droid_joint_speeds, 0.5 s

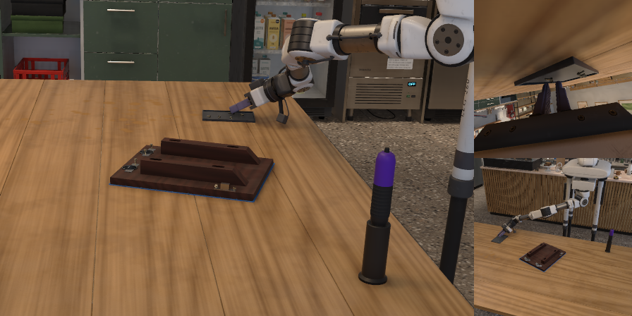R joints 45 83 116 61 151 61 -105, 566 -707 23, 69 -51 -52, 59 81 0, 12. Torso joints 636. Base. Camera 886 1453 591, -14 -94 -31, -99 14 5

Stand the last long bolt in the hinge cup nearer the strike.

[0.01, -0.02, 0.00, -0.05, 0.00, -0.02, 0.01, 0.89, 0.000, 0.000, 0.000, 0.000]
